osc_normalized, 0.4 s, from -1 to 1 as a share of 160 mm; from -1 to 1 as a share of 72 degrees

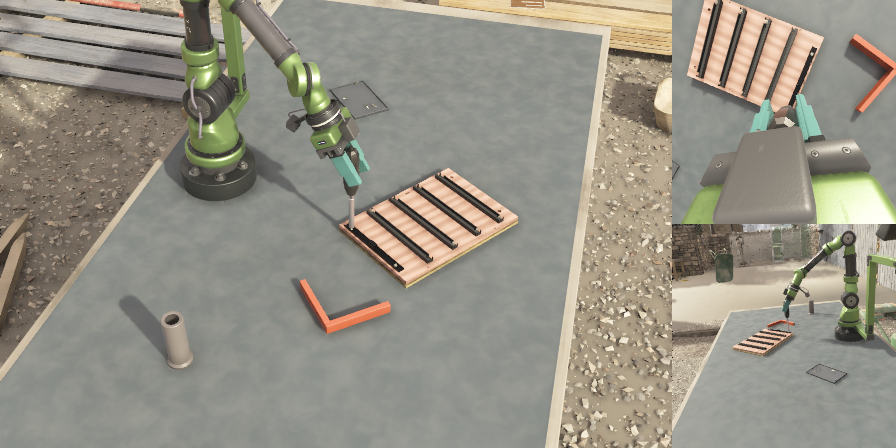R 355 -108 170, 48 -2 -88, -7 -100 -1, 34. Camera 716 -1380 1203, -23 71 -66, 96 29 -2

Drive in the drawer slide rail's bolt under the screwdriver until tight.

[0.003, -0.007, 0.012, 0.000, 0.000, 0.000, 1.00]
